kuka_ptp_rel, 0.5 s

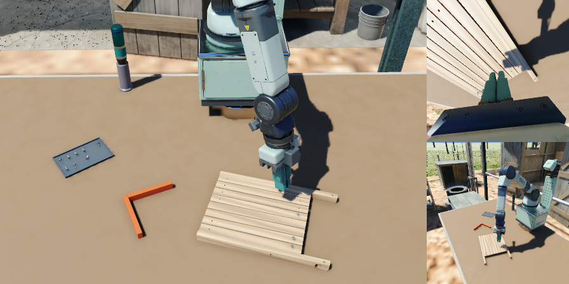R joints 4 48 18 117 -41 10 2, 446 80 88, 14 14 -98, -71 71 0, 6. Camera 1209 -91 915, -74 0 -67, 1 100 0

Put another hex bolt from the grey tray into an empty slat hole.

PTP_REL {A1 -3.48, A2 2.60, A3 -1.40, A4 -2.23, A5 -0.07, A6 -5.18, A7 0.76}
GRIP(0.0)
